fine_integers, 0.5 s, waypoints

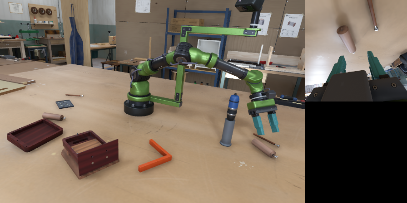R 82 631 87, 36 40 -84, -62 78 11, 56. Camera 928 512 450, -85 -39 -35, -44 90 5
8222,63142,8661,-8245,24821,3831,5592

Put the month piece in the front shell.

7396,61488,7843,-8711,23027,3249,5644
